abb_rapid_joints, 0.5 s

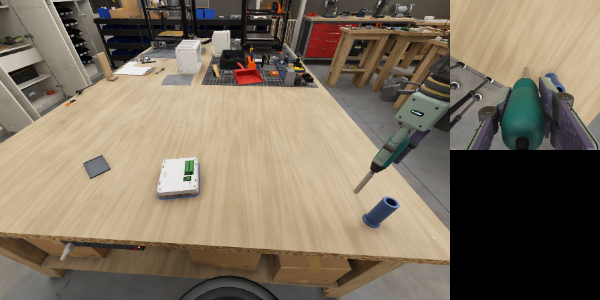R joints 95 112 -70 87 -66 110 -29, 564 -360 278, 0 4 -100, 49 -87 -4, 33. Torso joints 589. Base. Camera 240 4 566, 75 3 -66, 5 -100 0
MoveAbsJ [95.2,111.6,-70.2,86.8,-66.0,109.6,-29.2], vmax, fine, tool0;
g_MoveTo 32.9;
Set_torso [588.7];
Set_base [0.0,0.0,0.0];

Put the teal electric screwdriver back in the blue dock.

MoveAbsJ [93.4,110.4,-74.1,70.9,-73.0,111.4,-45.3], vmax, fine, tool0;
g_MoveTo 0.0;
